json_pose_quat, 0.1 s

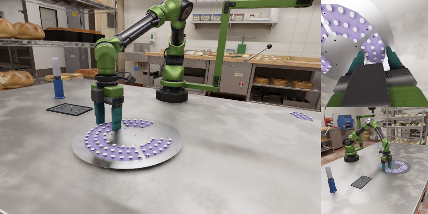R 479 -43 23, 1 0 -100, -22 -98 -1, 67. Camera 933 319 263, -88 -36 -30, -39 92 5
{"arm": {"position": [0.479, -0.043, 0.023], "rotation": [0.002, -0.994, 0.108, -0.005], "gripper": 0.067}}

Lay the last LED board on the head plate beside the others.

{"arm": {"position": [0.477, -0.043, 0.031]}}
